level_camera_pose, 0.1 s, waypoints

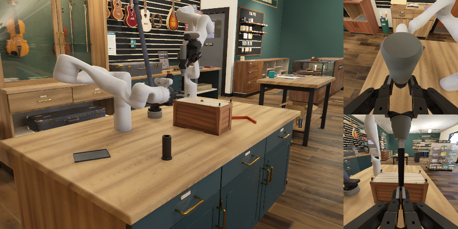R 43 224 1326, 56 10 82, 83 0 -56, 3. L 62 78 1354, -41 64 -65, -85 0 53, 30. Camera 464, 0 24 97, 100 -1 0
R511556582556510582583500444003 L516520589459564435415500553030

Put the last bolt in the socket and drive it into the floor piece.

R511556581556510582583500444004 L516519589459564436415498553000
